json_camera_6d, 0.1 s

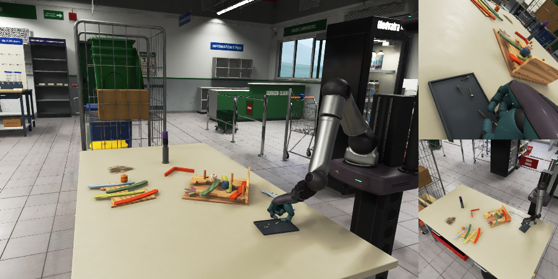R 279 326 1156, -6 97 24, -75 -20 63, 4, tips 17 33 106, 18 61 108, 6 43 74, -10 40 66, -21 39 60. Base. Camera 573, 3 -98 -22
{"arm": {"position": [0.279, 0.326, 1.156], "rotation": [-0.661, 0.142, -0.737, -0.748, -0.202, 0.632], "gripper": 0.004, "thumb": [0.017, 0.033, 0.106], "index": [0.018, 0.061, 0.108], "middle": [0.006, 0.043, 0.074], "ring": [-0.010, 0.040, 0.066], "little": [-0.021, 0.039, 0.060]}, "base": [0.000, 0.000, 0.000]}

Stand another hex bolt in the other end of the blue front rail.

{"arm": {"position": [0.279, 0.324, 1.156], "rotation": [-0.792, 0.109, -0.601, -0.608, -0.227, 0.761], "gripper": 0.004, "thumb": [0.017, 0.033, 0.106], "index": [0.018, 0.061, 0.108], "middle": [0.006, 0.043, 0.074], "ring": [-0.010, 0.040, 0.065], "little": [-0.021, 0.039, 0.059]}, "base": [0.000, 0.000, 0.000]}
